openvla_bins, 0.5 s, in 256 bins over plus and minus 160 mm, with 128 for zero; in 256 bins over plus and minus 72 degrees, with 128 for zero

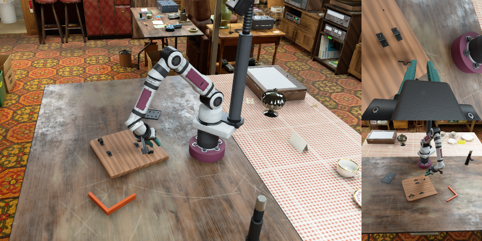R -115 106 1440, 25 39 89, 97 -17 -20, 23. Camera 932, 3 -85 -52

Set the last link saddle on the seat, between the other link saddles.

107 145 127 145 109 145 74
